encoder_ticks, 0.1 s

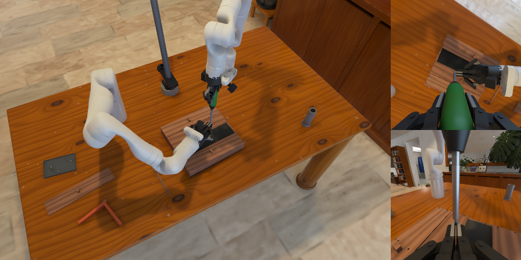R joints -12 71 -40 92 -38 60 137, 404 27 884, -49 84 -24, 87 50 0, 2. L joints 23 19 -23 86 7 75 -77, 392 46 1066, 1 -3 -100, 50 -86 3, 38. Camera 1078 -391 1966, -51 27 -82, 45 89 1
1907,2858,1590,3095,1612,2732,3604,2,2312,2260,1783,3028,2126,2902,1171,38

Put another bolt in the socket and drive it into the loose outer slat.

1907,2858,1590,3095,1611,2733,3604,0,2268,2268,1720,3027,2147,2905,1222,0
